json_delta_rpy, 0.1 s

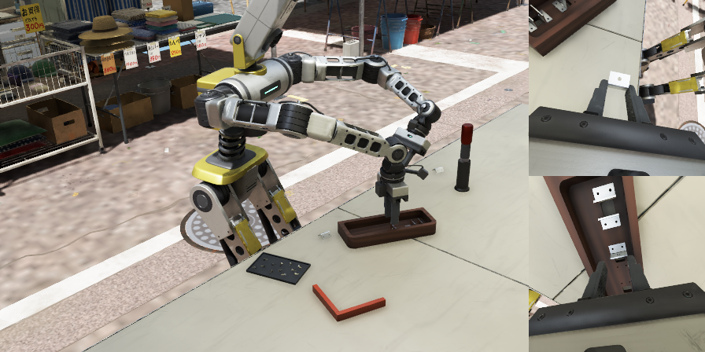R 553 -81 59, 0 1 -100, 71 -70 0, 33. L 470 151 100, -28 -61 -74, -95 28 13, 30. Base. Camera 1095 -1502 930, -51 74 -43, 84 54 -6

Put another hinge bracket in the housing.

{"right": {"position": {"x": -6.1, "y": 7.0, "z": 11.1}, "rotation": {"roll": 3.1, "pitch": -1.5, "yaw": 0.9}}, "left": {"position": {"x": -4.0, "y": -14.4, "z": 3.9}, "rotation": {"roll": -5.9, "pitch": 0.3, "yaw": -1.7}, "grip": 0.21}}
